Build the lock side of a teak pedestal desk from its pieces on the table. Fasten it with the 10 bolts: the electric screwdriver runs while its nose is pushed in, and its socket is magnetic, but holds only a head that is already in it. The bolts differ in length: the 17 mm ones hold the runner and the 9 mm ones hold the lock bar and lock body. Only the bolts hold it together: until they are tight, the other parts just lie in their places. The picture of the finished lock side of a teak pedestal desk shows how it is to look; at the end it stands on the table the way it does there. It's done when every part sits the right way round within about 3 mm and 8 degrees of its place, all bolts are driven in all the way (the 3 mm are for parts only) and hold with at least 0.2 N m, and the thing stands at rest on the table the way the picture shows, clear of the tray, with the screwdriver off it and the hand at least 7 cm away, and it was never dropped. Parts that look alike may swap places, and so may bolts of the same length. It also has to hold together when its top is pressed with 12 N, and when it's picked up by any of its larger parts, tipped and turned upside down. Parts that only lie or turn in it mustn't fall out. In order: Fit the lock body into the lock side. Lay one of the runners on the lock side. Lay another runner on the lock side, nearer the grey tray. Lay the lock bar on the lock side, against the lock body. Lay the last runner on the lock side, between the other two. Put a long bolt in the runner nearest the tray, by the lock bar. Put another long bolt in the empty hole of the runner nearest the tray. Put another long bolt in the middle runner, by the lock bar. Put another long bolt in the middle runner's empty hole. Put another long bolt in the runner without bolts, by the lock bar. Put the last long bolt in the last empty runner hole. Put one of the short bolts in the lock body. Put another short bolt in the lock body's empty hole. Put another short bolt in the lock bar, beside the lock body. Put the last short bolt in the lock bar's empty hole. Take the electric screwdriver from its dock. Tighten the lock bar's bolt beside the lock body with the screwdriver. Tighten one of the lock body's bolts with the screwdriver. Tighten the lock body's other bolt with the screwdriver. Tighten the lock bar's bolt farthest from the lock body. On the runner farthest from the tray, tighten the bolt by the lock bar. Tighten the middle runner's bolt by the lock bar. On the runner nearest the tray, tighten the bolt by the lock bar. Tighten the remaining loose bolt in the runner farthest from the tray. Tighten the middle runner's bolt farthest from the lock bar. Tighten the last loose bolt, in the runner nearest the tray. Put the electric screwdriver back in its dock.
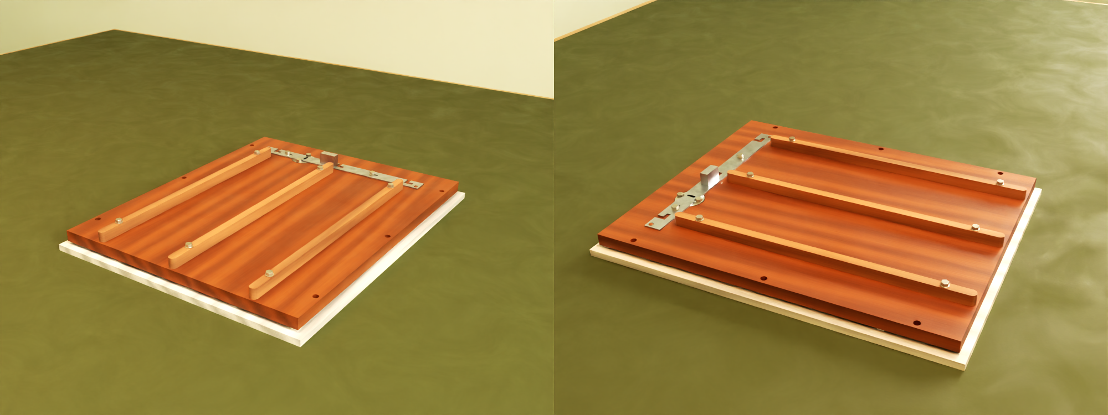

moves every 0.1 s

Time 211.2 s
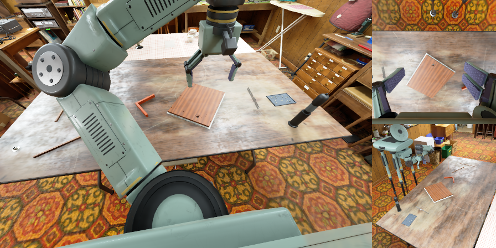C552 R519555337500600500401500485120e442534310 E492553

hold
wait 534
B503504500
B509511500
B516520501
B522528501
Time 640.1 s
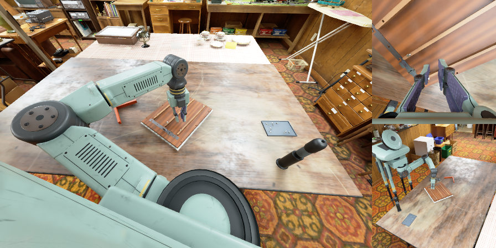C553 R494616349503599488595501532019e427555291 E519553

R537501498501534500500
R537501499501533500500
R538502498501534500500e520507530
R537502498500534499500
R536501498501534499500
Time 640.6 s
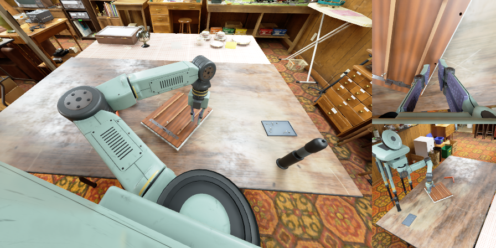C553 R513617349496599489596501471019e437557307 E519553

R536501498501534499500
R537502496501534499500
R536501497501533499500
R536500496501534499500
R535500496500533499500
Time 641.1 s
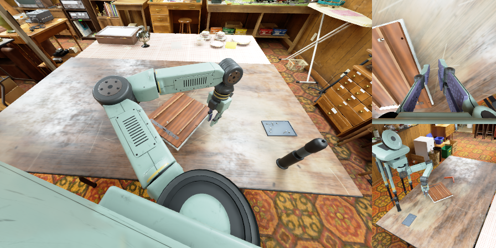C553 R533617347492600495560501420019e451559320 E519553

R535500495500533499500
R536500495500534499500
R534500495501533498500
R534500496500533498500
R535501496500534498500
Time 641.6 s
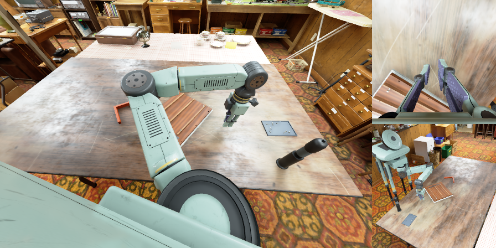C553 R552617345493600500502500400019e465560330 E519553

R535501496500534499500e529508514
R534501495500534499500
R534501496500534499500
R532501496500533499500
R533501496499535499500
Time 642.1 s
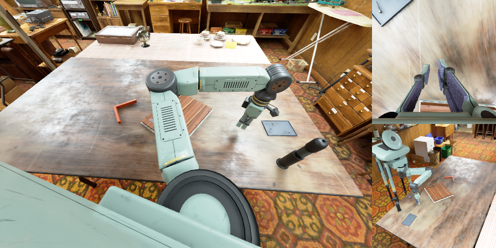C553 R570617343495600504443500418019e481562336 E519553

R532501497499534499500
R532501497499534499500
R533501496499534499500
R534501496499534499500
R533501497499534499500
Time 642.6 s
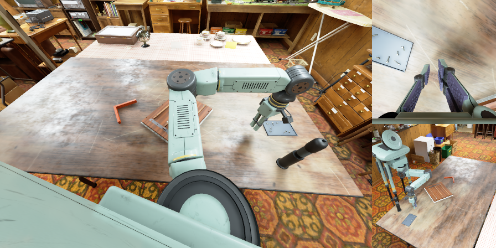C553 R587618341498600503406499467019e496564339 E519553

R532500498500534499500
R532500498500534499500
R533500498499534499500
R533500499499534500500
R533501500499534500500
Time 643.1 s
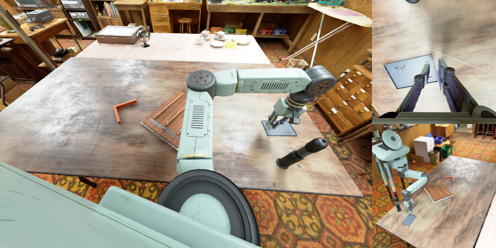C553 R605618340500600501404500529019e512566340 E519553

R533502500499534500500
R532502500500533500500
R533502499500534500500
R531505498500529500500
R528509498500524500500
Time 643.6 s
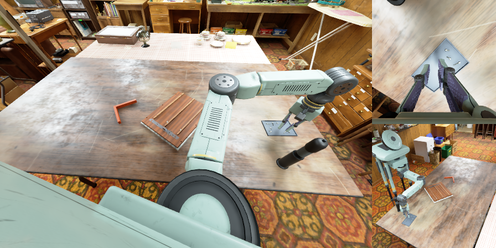C553 R621620340500600500436500577019e530567337 E519553

R521512500500515499500
R513511500500506499500
R506507500
hold
R500500500501500500500
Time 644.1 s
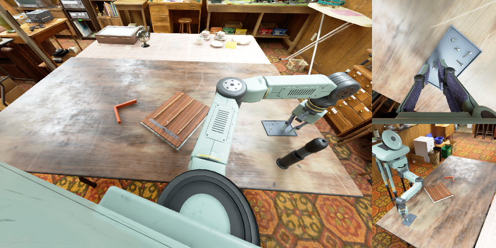C553 R626624340500600499443501582019e536569335 E519553

hold
hold
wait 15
R500501500500500500488
R500502499
R499504499
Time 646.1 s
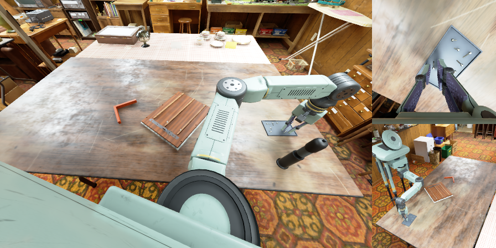C553 R626624339500600500443500582011e536569335 E519553

R499504499
R499504499
R500504499
R500505500
R500504500
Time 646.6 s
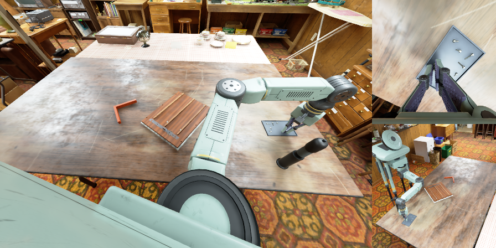C553 R626626339500600500443500582004e536570335 E519553

R500503500
hold
hold
hold
hold
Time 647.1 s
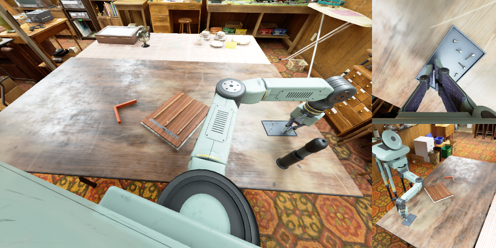C553 R626626339500600500443500582002e536570335 E519553

hold
hold
hold
R499502501
R498502502
R496502503
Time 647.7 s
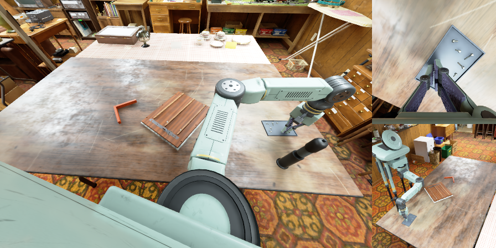C553 R626626340500600500443500582000e536570335 E519553

R495502504
R496503503
hold
R499502500
R499501500
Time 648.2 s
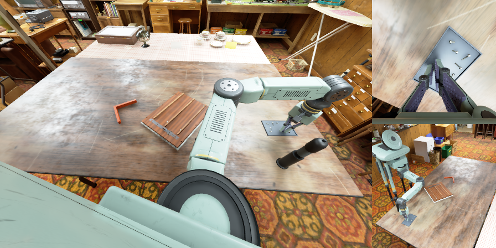C553 R625626341500600500443500582004e534570336 E519553

R499499500
R499497500500500500515
R500496500
R500497500
R500498500
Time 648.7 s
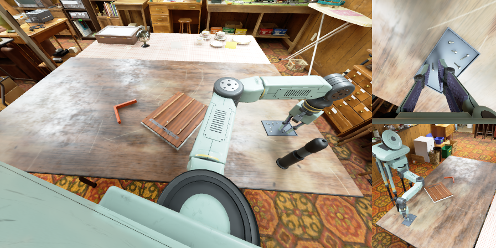C553 R624625340500600500443500582019e534569336 E519553

hold
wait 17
R500501500500500500491
R501502499
R502504499500499500500
R502505499
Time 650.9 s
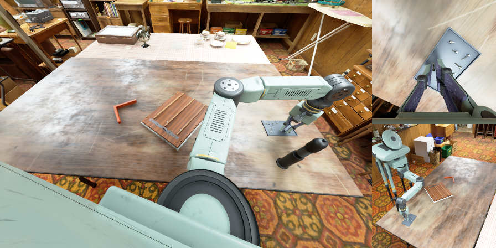C553 R625625340500600500443500582011e535569336 E519553

R501506499
R500506499
R500505500
hold
R500502500
hold
hold
R500501500
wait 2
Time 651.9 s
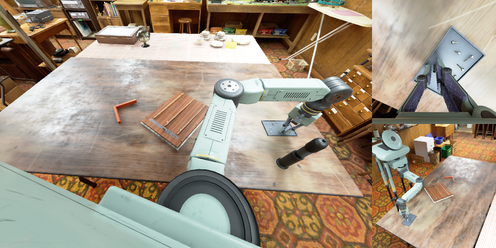C553 R625628340500600500443500582010e535570336 E519553

hold
hold
hold
Re500494500
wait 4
R500501500500499500495
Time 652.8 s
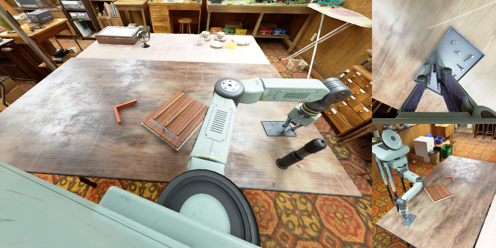C553 R625628340500600500442500582010e535570336 E519553

R500501500500499500495
hold
hold
hold
hold
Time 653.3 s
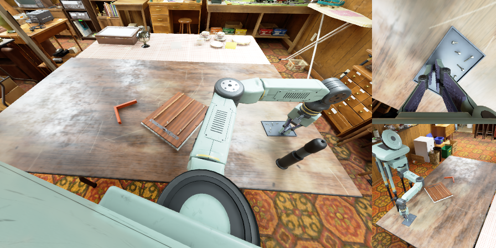C553 R625629340500600500442500581006e535570336 E519553

hold
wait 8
R499497501
R499493501
R496488502500496500500
R493486502500491500500
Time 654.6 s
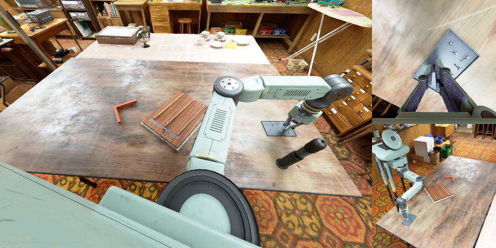C553 R624625341500600500439500579006e534568336 E519553

R489489504499482500500
R484493505499473500500
R481497507500468500500
R481498508500466500500
R481498508500465500500
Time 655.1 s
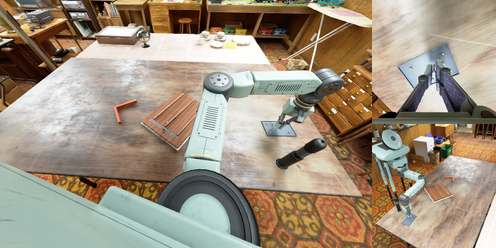C553 R615622344501600500407501538006e526566338 E519553

R481498508500464500500
R481498509500465500500
R482498509499466500500
R481499509499465501500
R481499509500465501500
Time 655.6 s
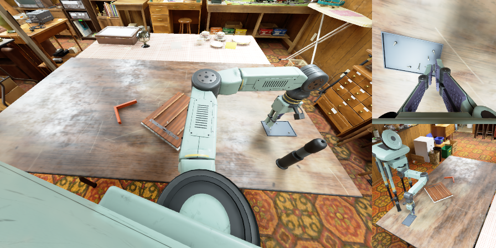C553 R605621348500600500403500474006e516564339 E519553

R480499509500465500500
R481498509500465500500
R481498509500465500500
R480498510500465500500
R480499510500465500500
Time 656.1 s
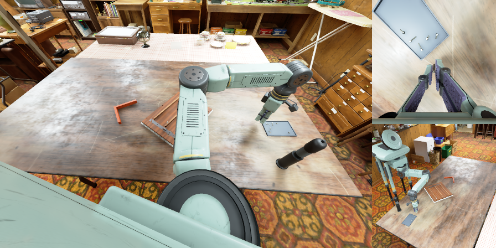C553 R594620354500600500439501421006e506562340 E519553

R481499511499466501500
R480499510499466501500
R479499510500465500500
R479499510501466500500
R480499511500465500500
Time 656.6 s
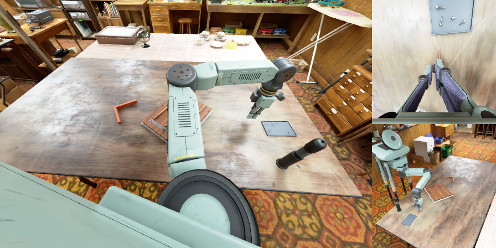C553 R584620359500600500498500400006e496560339 E519553

R479499511500464500500
R479499511500465500500
R478498510500466500500
R479498510500466500500
R479499510500465500500
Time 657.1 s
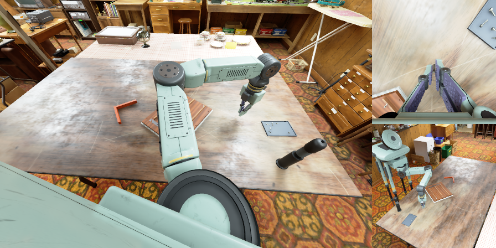C553 R572619365500600500559500419006e487557337 E519553

R478499510500465501500
R478498509500466501500
R478497509500466500500
R477497509500465500500e483498493
R477497509500465500500
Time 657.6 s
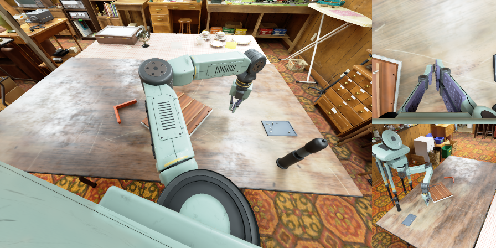C553 R560617369500600500595500470006e478553334 E519553

R477497510500465500500
R477497510500465500500
R477499509500465500500
R477500509500464500500
R477499508500465500500
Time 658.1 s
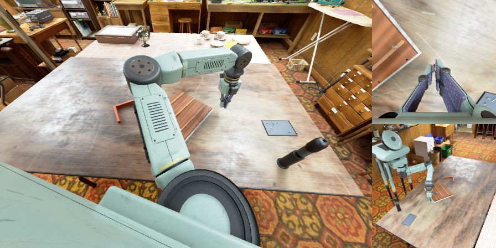C553 R547616374500600500594500534006e470550329 E519553

R476499507500465500500
R477499507500466500500
R478501507500469500500
R481505507500476500500
R483510506500484500500
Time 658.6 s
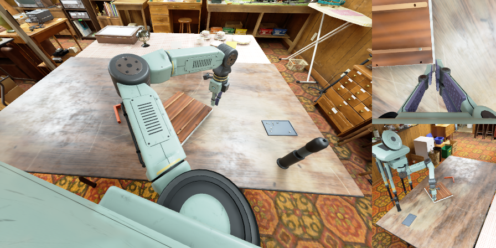C553 R536617377500600500564500577006e463547325 E519553

R488511505500492500500
R493510503
R497506502
hold
R500500500
hold
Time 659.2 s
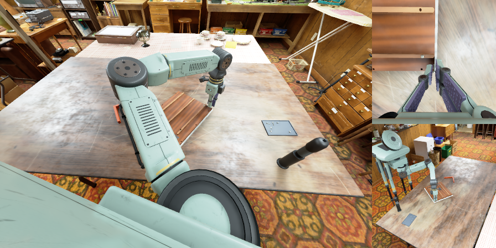C553 R533620378500600500560500580006e462548325 E519553

hold
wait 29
R500501500500499500500
R500503500500498500500
R499505500500498500500
R499506499500498500500
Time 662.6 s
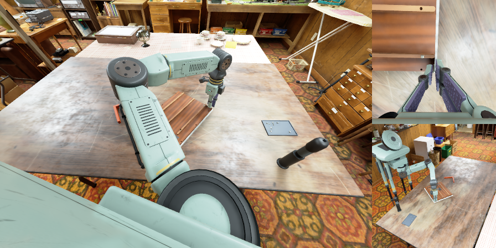C553 R533621378500600500559500581006e461549325 E519553

R500504499
hold
hold
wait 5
R500502500
R500503500
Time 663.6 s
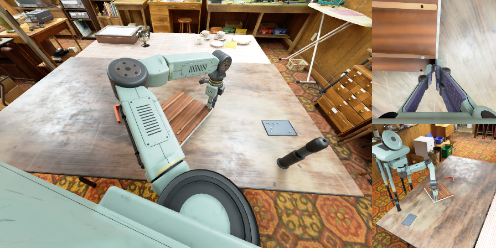C553 R533623378500600500558500582006e461549325 E519553

R500503500
R500502500
hold
hold
R500501500
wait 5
Re502495500
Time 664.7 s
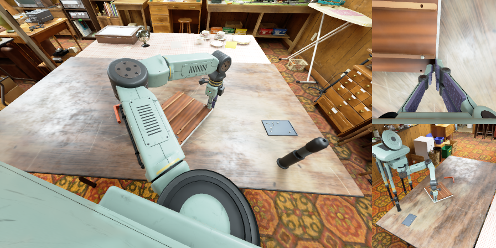C553 R533623378500600500558500582006e461549325 E519553

hold
hold
hold
R500501500500500500506
hold
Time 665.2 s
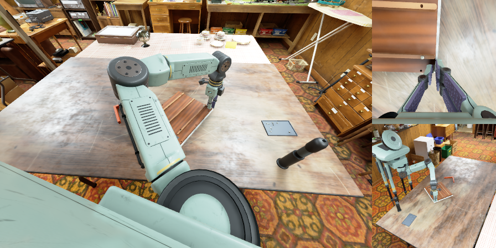C553 R533623378500600500558500582007e462548325 E519553

hold
hold
R500501500501500501500
R500500500502500504500
R501499499505500507500
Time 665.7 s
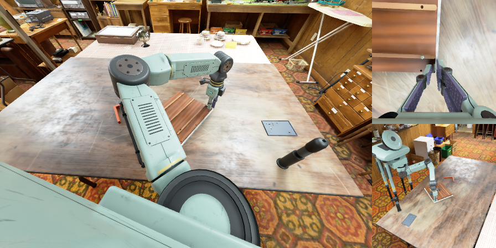C553 R533623378498600501558500582012e463547325 E519553

R501498499508500510500
R502497498510500513500e515492505
R503498499510501515500e516500509
R503499499510501515500e517505510
R502500499511500515500e519503509
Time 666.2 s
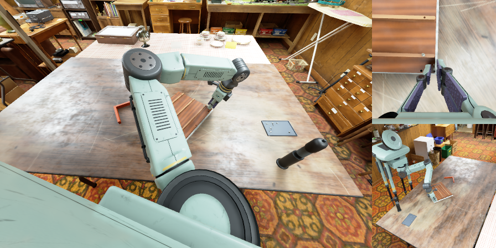C553 R534622377472594519559501581012e470545328 E519553

R502500498511500514500
R502500498510501514500
R502500498510500515500
R502500498511500515500
R502501499511501514500
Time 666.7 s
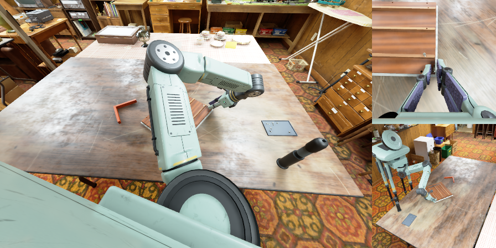C553 R535622376449578536559500581012e484542332 E519553

R502501499511501514500
R502501499510500514500
R502501498510500514500
R502501498511500514500
R502501498511501515500
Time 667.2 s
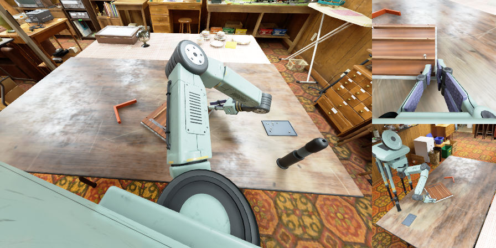C553 R536623376432554550559500580012e500543335 E519553

R502501499511501515500
R501502499511500514500
R501502499510500513500
R502501499508500510500e523507501
R501500499505500507500
